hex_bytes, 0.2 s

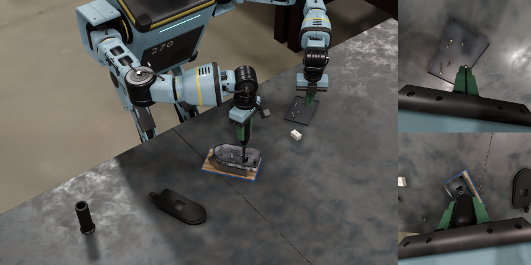R 96 1217 1273, 0 100 -1, -57 -1 -82, 35. L 358 1355 1570, 0 100 -1, 99 0 -11, 2. Base. Camera 2164, -3 69 72, 100 4 0

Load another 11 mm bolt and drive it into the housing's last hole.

800800800800800800FFF800800800800800800FFF800800800
